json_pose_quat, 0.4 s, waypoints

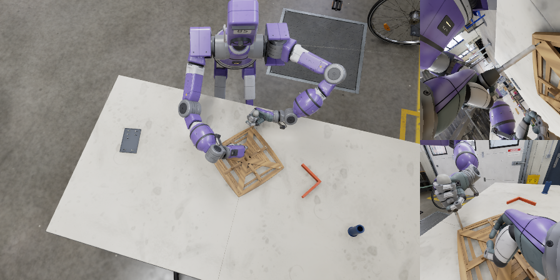R 501 0 82, -56 10 -82, 17 98 0, 0, tips 18 36 106, 18 58 108, 7 43 74, -10 40 66. L 416 41 164, 57 -82 -5, 82 57 5, 0, tips 35 -64 103, 20 -37 68, 6 -36 68, -9 -33 62. Base. Camera 1170 -88 1689, -40 -4 -92, -1 100 -3
{"right": {"position": [0.501, 0.000, 0.082], "rotation": [0.299, -0.083, -0.950, -0.026], "gripper": 0.000, "thumb": [0.018, 0.036, 0.106], "index": [0.018, 0.058, 0.108], "middle": [0.007, 0.043, 0.074], "ring": [-0.010, 0.040, 0.066]}, "left": {"position": [0.416, 0.041, 0.164], "rotation": [0.619, 0.352, 0.634, -0.303], "gripper": 0.000, "thumb": [0.035, -0.064, 0.103], "index": [0.020, -0.037, 0.068], "middle": [0.006, -0.036, 0.068], "ring": [-0.009, -0.033, 0.062]}, "base": [0.000, 0.000, 0.000]}

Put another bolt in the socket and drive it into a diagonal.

{"right": {"thumb": [0.017, 0.036, 0.106], "middle": [0.006, 0.043, 0.074]}, "left": {"position": [0.416, 0.039, 0.160], "rotation": [0.617, 0.352, 0.635, -0.302], "thumb": [0.034, -0.064, 0.102], "index": [0.022, -0.046, 0.056], "middle": [0.005, -0.045, 0.060], "ring": [-0.010, -0.042, 0.054]}}
